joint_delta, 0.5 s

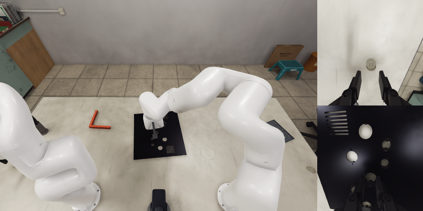R joints 56 23 -9 119 -3 43 -136, 403 18 43, 1 -14 -99, -11 98 -14, 24. L joints -24 14 -45 135 16 37 -72, 215 739 67, 0 0 -100, -16 99 0, 39. Camera -82 0 806, 66 0 -75, 0 -100 0

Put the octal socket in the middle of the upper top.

R498507501499500494500489
